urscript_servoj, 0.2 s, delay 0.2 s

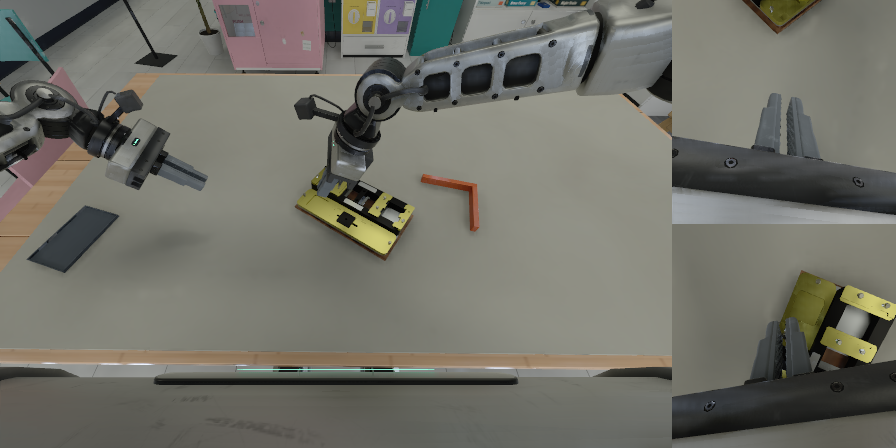R joints 98 22 -112 98 -76 48 160, 429 24 108, 0 40 -91, 100 -1 0, 6. L joints 53 67 -59 89 -59 74 -80, 440 270 116, 0 -71 -70, -100 0 0, 8. Torso joints 368. Base. Head 0 57. Camera 110 0 468, 55 0 -84, 0 -100 0
servoj([1.7066, 0.3802, -1.9471, 1.7025, -1.3349, 0.8368, 2.7866]) # right
rq_move(241) # right
servoj([0.9178, 1.1691, -1.0315, 1.5481, -1.0310, 1.2889, -1.3969]) # left
rq_move(236) # left
set_torso([0.368])
set_base([0.000, 0.000, 0.0000])
set_head([-0.0001, 0.9940])

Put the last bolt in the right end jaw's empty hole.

servoj([1.7733, 0.5724, -2.0334, 1.8195, -1.3730, 0.9592, 2.7151]) # right
rq_move(255) # right
servoj([0.9181, 1.1687, -1.0317, 1.5484, -1.0320, 1.2889, -1.3961]) # left
rq_move(234) # left
